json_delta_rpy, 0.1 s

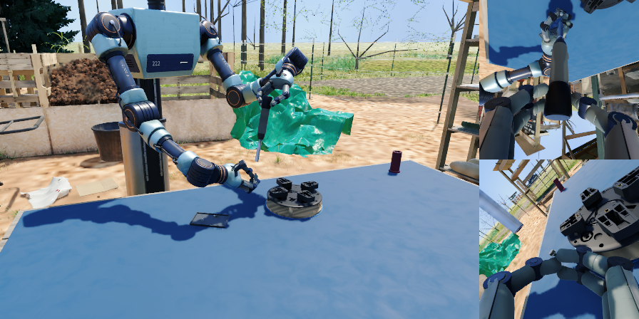R 561 -3 855, 18 93 -30, 72 -34 -60, 0, tips 0 -6 129, 12 5 130, -12 4 129. L 555 69 1111, 6 -81 -59, 100 5 3, 27, tips 0 22 145, 12 -21 146, -12 -22 146. Base. Camera 1229 -867 1289, -62 72 -32, 76 65 0

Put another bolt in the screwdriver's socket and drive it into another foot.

{"right": {"position": {"x": -0.5, "y": -0.2, "z": 0.4}, "rotation": {"roll": -0.4, "pitch": 0.5, "yaw": 0.9}}, "left": {"position": {"x": 0.4, "y": -0.6, "z": -5.3}, "rotation": {"roll": 0.0, "pitch": -0.8, "yaw": -2.4}, "grip": 0.09}}
